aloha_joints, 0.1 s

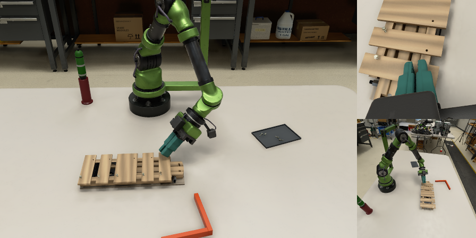R joints -27 32 8 116 -77 72 124, 373 68 65, 27 -65 -71, -92 -38 0, 6. Camera 1177 86 723, -83 2 -56, 3 100 0
[-0.475, 0.555, 0.133, 2.018, -1.352, 1.259, 2.160, 0.07]

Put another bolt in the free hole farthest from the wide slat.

[-0.474, 0.561, 0.131, 2.020, -1.355, 1.252, 2.171, 0.06]
